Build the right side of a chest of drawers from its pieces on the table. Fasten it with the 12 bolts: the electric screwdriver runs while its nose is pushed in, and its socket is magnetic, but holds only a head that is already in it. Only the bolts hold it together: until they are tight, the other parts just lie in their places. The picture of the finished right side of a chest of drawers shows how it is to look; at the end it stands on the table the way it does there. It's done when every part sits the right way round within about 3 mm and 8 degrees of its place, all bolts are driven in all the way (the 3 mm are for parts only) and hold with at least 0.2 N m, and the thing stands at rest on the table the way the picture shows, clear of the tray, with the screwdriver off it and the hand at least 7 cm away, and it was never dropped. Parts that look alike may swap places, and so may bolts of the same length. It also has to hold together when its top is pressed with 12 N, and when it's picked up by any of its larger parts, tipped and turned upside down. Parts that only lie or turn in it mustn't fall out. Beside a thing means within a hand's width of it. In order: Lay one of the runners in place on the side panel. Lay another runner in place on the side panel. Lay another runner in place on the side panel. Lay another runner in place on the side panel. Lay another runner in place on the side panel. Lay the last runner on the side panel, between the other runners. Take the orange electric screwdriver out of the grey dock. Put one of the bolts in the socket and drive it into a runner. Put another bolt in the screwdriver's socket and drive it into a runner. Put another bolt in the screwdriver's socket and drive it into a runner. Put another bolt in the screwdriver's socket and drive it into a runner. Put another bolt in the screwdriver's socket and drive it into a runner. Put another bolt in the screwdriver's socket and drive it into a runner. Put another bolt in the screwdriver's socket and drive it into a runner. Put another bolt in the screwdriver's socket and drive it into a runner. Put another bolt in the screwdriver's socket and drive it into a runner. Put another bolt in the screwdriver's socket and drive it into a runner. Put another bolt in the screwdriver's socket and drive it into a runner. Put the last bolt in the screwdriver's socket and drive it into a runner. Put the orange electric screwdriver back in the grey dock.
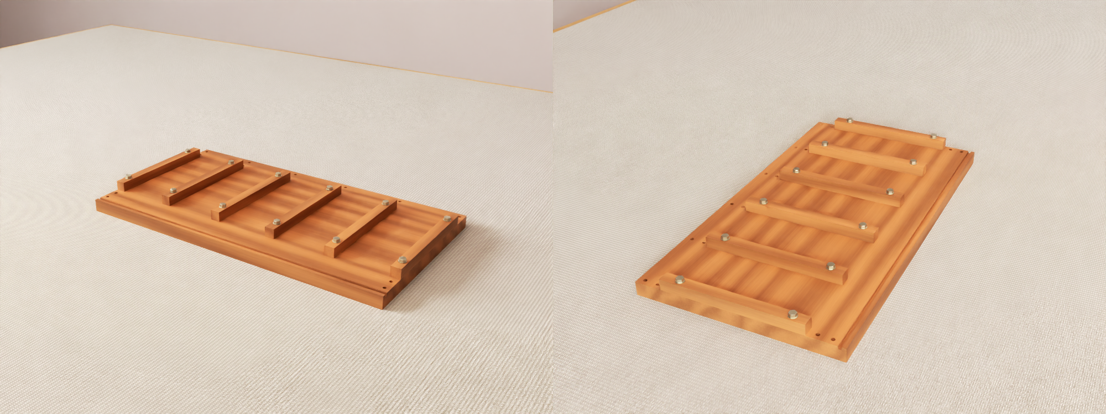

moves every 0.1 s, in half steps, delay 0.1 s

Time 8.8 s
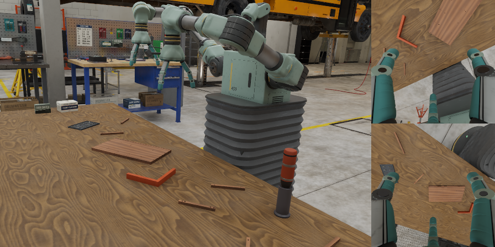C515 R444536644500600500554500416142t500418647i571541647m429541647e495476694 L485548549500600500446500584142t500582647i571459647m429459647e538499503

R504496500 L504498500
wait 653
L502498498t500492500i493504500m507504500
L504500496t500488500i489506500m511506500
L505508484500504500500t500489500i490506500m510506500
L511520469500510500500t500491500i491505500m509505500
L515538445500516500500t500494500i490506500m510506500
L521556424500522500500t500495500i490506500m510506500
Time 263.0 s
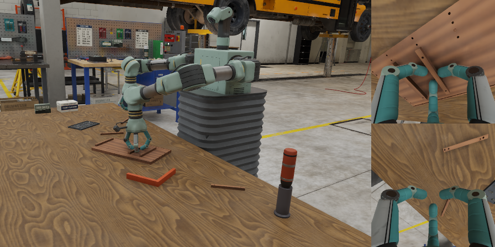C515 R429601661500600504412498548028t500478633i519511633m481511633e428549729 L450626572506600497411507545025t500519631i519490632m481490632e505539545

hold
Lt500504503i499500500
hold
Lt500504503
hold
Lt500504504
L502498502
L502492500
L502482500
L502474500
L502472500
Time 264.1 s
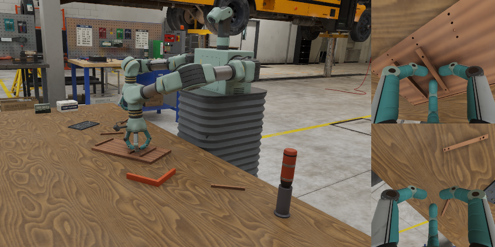C515 R429601661500600504412498548028t500478633i519511633m481511633e428549729 L450625572506600497411507545026t500522634i517490633m482490632e505539545

L504476500t500498498
Lt500497497
hold
L502496500t500498499
hold
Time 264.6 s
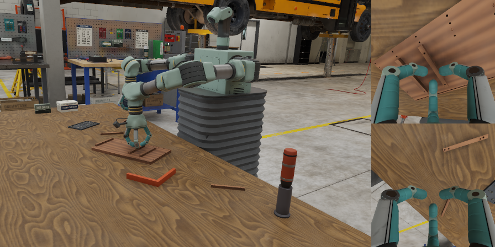C515 R429601661500600504412498548028t500478633i519511633m481511633e428549729 L450621572506600497411507545025t500520633i517490633m482490632e505536545

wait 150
Lt500502500i502499500m499499500
R502498498 L504494500
R499500494500504500500 L504488498
R489506485500514500500 L508472497
R476514472498524502500 L517458493
R460526454498540502500 L537444485
R445536437498554504500 L563440473
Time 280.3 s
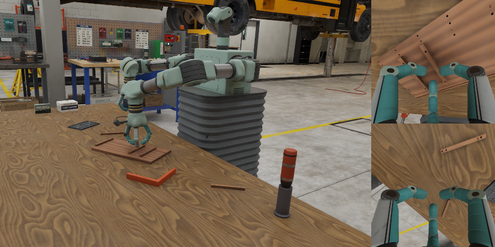C515 R428602660500600504414498551028t500478633i519511633m481511633e427550727 L450619572506600496411507545028t500522633i519489633m481489632e506534544

R434542424498564504500 L590444462
R427546417496570504500 L611454449
R425546415496570504500 L625462445
R429544420496568502500 L634468441
R442538433496558502500 L636470440
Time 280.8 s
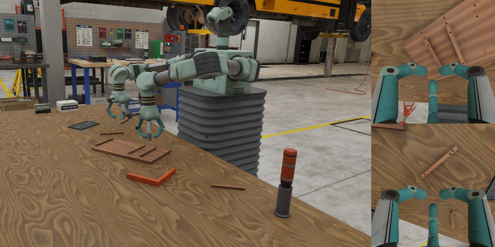C515 R414610646500600502443498582028t500478633i519511633m481511633e425557714 L466609564506600496411507545028t500522633i519489633m481489632e521526533

R456528448498544502500 L634472439
R473518468498528502500 L631472443
R485508483e500502476 L623470446
R495502494498508502500 L606474455
L585478465
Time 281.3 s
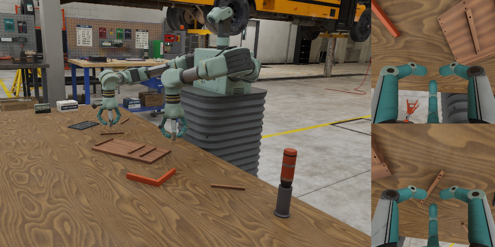C515 R406616636501600501469499595028t500478633i519511633m481511633e425561703 L490604553505600496411507545028t500522633i519489633m481489632e546521521

L556486479
L533492487
hold
hold
hold
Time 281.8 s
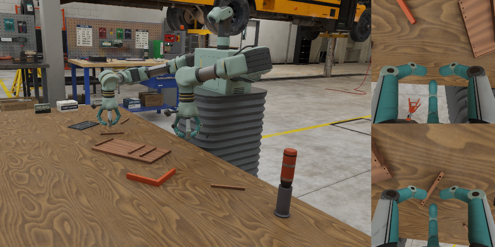C515 R405616635500600500471500596028t500478633i519511633m481511633e425560703 L503601547506600497411507545028t500522633i519489633m481489632e559520519

L502496502
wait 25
R500500502
R496504502
R488514499
R480526498
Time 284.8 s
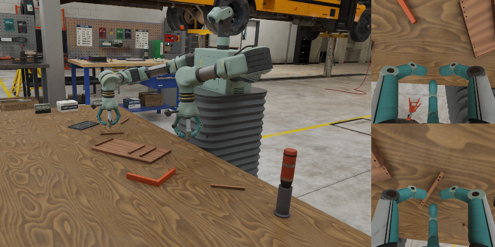C515 R405617635500600500471500596028t500478633i519511633m481511633e425561703 L504601547506600497411507545028t500522633i519489633m481489632e560520519

R472538496500498500500
R470544497
R474544498
R484538499
R492528499
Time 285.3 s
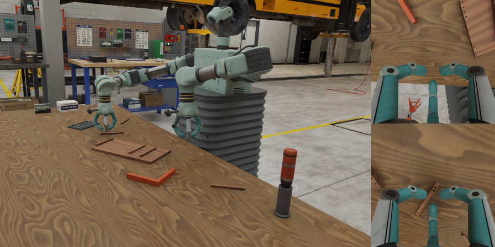C515 R400624634500600500470500595028t500478633i519511633m481511633e426563700 L504601547506600497411507545028t500522633i519489633m481489632e560520519

R496520500500500502500
R500512502
hold
R502502502
hold
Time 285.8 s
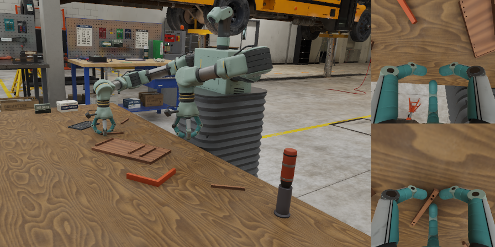C515 R399628634500600500470500595028t500478633i519511633m481511633e427566699 L504601547506600497411507545028t500522633i519489633m481489632e560520519

Rt500501500i499499500m501499500
Rt500506500i496497500m504497500
hold
Ri496498500m504498500
Rt500504500i495498500m504498500
Ri496498500m504498500
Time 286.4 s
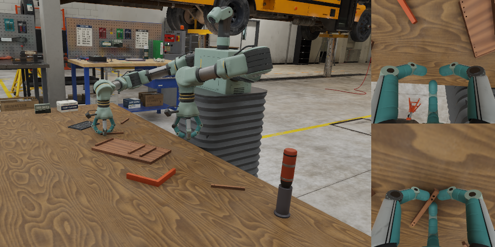C515 R399628634500600500470500595018t500484632i516509633m485508632e427566699 L504601547506600497411507545028t500522633i519489633m481489632e560520519

Rt500499500i496497500m504498500
Ri496497500m499500500
Ri496497500
Rt500502499i498499499m502498499
Rt500505497i496497496m507496496
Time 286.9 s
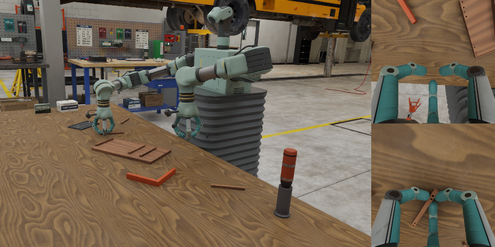C515 R399628634500600500470500595013t500483633i510506633m487507632e427566699 L504601547506600497411507545028t500522633i519489633m481489632e560520519

Rt500509495i492495493m511494493
Ri492494493m509494493
Rt500508496m506494496
Rm506494495
Ri494494495
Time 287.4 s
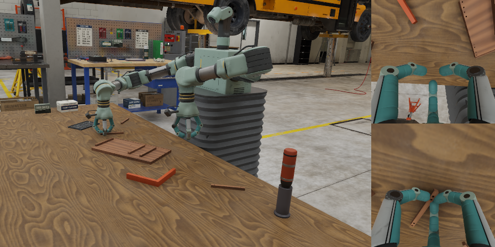C515 R399629634500600500470500595006t500485632i506506630m494506630e427566699 L504601547506600497411507545028t500522633i519489633m481489632e560520519

hold
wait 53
R502496502
R502492502
R502478502 L500498502502500500500
R504460500 L497498506504500500500
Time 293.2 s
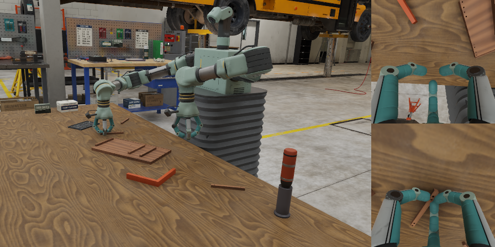C515 R399628634500600500470499595006t500485632i506506631m494506630e427566699 L504601547506600497411507545028t500522633i519489633m481489632e560520519

R510434499492494499500 L486494517514496503500
R520416496484486499500 L475490532524490504500
R541406490466470499500 L457484554542482506500
R562406483450454502500e507508579 L439478575558474507500
R580412479433442504500 L426474590572470506500
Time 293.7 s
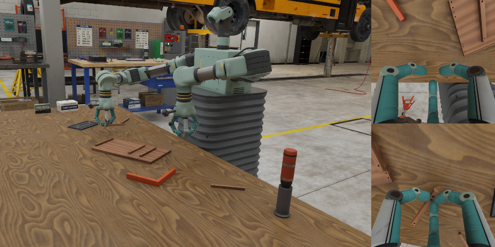C515 R402615632500600490462509592006t500485632i506506631m494506630e425561703 L499600553504599511409499541028t500522633i519489633m481489632e559522519

R593418474421434511500 L417474597580468505500
R599422472414430519500 L413474601584468503500
R601424471409432526500 L411474603586468499500e453580506
R603424471407436534500 L413476605589470496500
R605424469404442540500 L415476605589472494500
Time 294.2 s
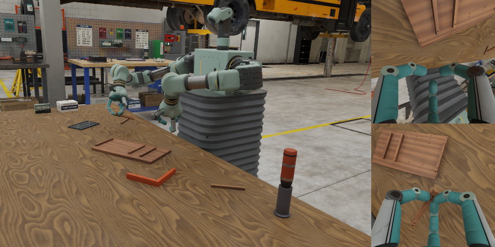C515 R420600626506582442425542552006t500485632i506506631m494506630e431569724 L483595573495580560403483515028t500522633i519489633m481489632e553534518

R605424467403448548500 L414476607589476490500
R607426467403456552500e586586554 L415476605589478490500
R605430467405464556500 L417478605588482486500
R599434468407472558500 L419480603586484485500
R585444471417482551500 L430484592575488486500
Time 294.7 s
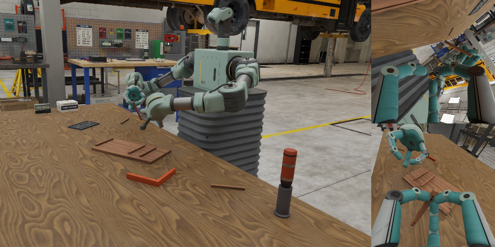C515 R441585618512535407404528498005t500485632i506506631m494506630e445585737 L465589595488534593401489491028t500522633i519489633m481489632e542554523

R568456476432490542500 L441486577563492489500
R548468484451496530500 L459488553543494492500
R531480491470498517500 L477492532526498496500
L491494515
R508494497
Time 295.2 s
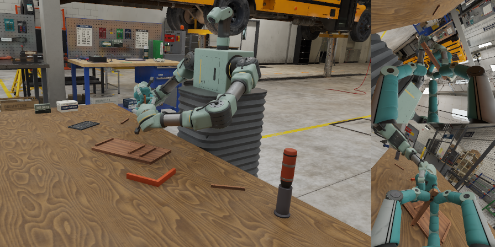C515 R451577614514501401401501486005t500485632i506506631m494506630e457598738 L455586607485501599401500485028t500522633i519489633m481489632e532571533

hold
hold
hold
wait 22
L502498502500498500500
Ri494494494 L501498508
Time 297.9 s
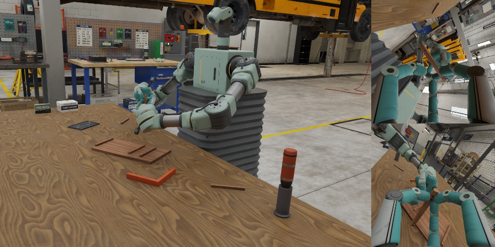C515 R452576614514500401401501486005t500485632i506506631m494506630e458599737 L455586608485500599401500485028t500522633i519489633m481489632e531572534

L502498520500494500500
L501498532498492500500
L499498540498490500500
L498496542498490500500
L497496538
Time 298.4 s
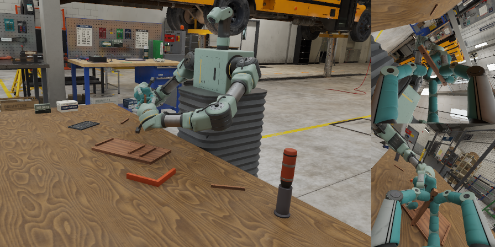C515 R452576614514500401401501486005t500485632i506506630m494506630e458599737 L454586612481501598402500481028t500522633i519489633m481489632e532573534

L497496530
L498498520500498500500
hold
L501498506
hold
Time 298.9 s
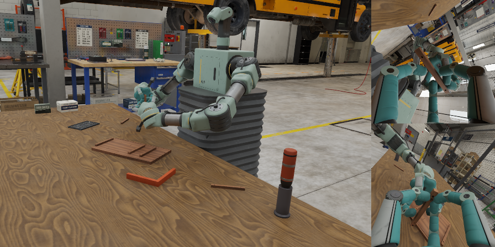C515 R452576614514500401401501486005t500485632i506506630m494506630e458599737 L454586617478501598402500478028t500522633i519489633m481489632e532574535

hold
Lt500496500i497502500m502502500
Lt500494500i495503500m504503500
hold
Lt500496500i495503500m504503500
Lt500496500i495503500m504502500
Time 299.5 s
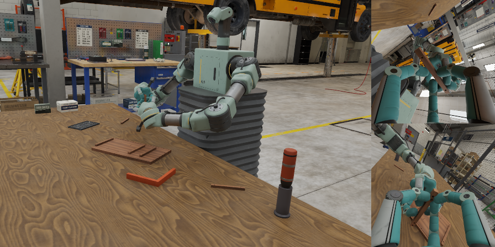C515 R452576614514500401401501486005t500486631i506506630m494506630e458598737 L454586617478501598402500478019t500517633i516491633m484491632e532574535

Lt500501500i495503500m504502501
Li495503499m504503500
Li495503499m504503500
Li500500499m504503499
Lm504503500
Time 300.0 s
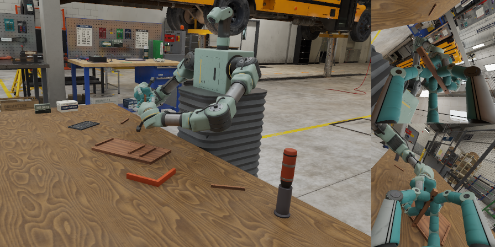C515 R452576614514500401401501486005t500485632i506506630m494506630e458598737 L454586617478501598402500478011t500517633i509494633m490494633e531574535

Lm504503500
Li501500500m505503499
Lt500497499i498501499m502502498
Lt500494497i494504497m505504495
Lt500491495i491506493m508506492
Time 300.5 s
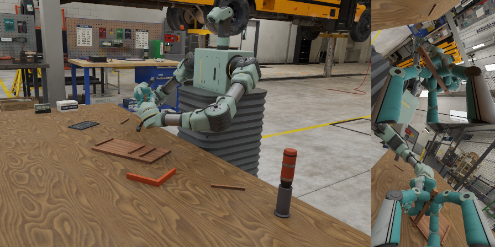C515 R452576614514500401401501486005t500485632i506506630m494506630e458598737 L454586617478501598402500478009t500517633i510494632m494495633e531574535

Lt500491495i491506493m509507491
Lt500491495i491506493m509508492
hold
Lm509508492
hold
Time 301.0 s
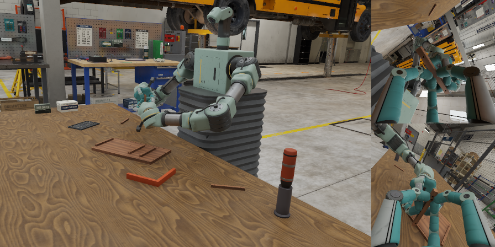C515 R452576614514500401401501486005t500486632i506506630m494506630e458599737 L454586617478501598402500478005t500515632i507495631m495495632e531574535

Ri495495495
Rt500503498i497498498m502497498
Rt500499500i501500500m499500500
Rt500498500i502501500m498501500
Rt500497500i503501500m497501500
Rt500496500i503502500m497502500
Rt500490502i511505501m488505501
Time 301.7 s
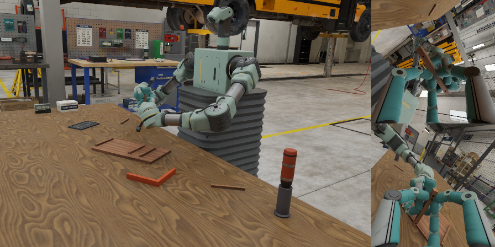C515 R452576614514500401401501486011t500483632i509507631m492508630e458599737 L453586617478501598402500478005t500515632i507495631m495495632e531574535

Rt500492500i512505501m488505501
Rt500496500i510504501m490504502
hold
hold
Ri501500501
Rm499500500
